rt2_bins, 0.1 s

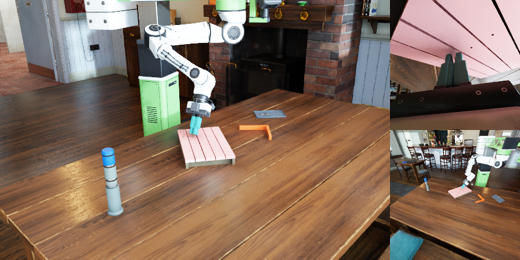R 330 -442 57, -1 -52 -86, 100 -4 1, 6. Base. Camera 962 -1735 625, -41 84 -36, 90 42 -3

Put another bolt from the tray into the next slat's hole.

0 128 128 128 128 128 128 255 128 128 128
